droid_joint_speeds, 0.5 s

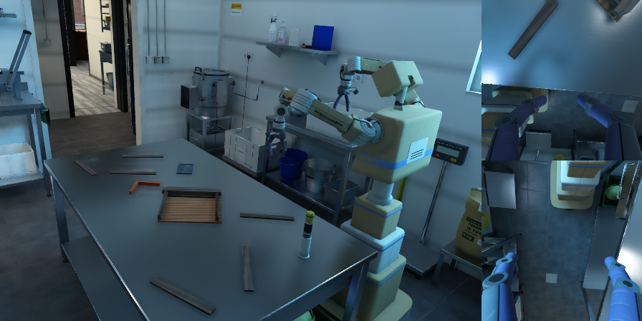R joints 145 -6 -124 66 -84 64 58, 394 -107 441, 0 0 -100, 0 100 0, 126, tips 0 -74 146, 0 74 147. L joints 128 45 -128 93 -79 24 -44, 406 399 261, 0 0 -100, 100 7 0, 45, tips 0 31 146, 0 -30 147. Torso joints 516. Base. Camera -736 1682 894, 69 -63 -37, -65 -75 7

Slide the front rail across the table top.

[0.00, 0.00, 0.01, 0.01, 0.00, 0.00, 0.00, 0.00, 0.000, 0.000, 0.000, 0.000, 0.000, 0.000, 0.00, 0.00, 0.00, 0.01, 0.00, 0.00, 0.00, 0.64, 0.000, 0.000, 0.000, 0.000, 0.000, 0.000, 0.000, 0.194, -0.009, 0.072]
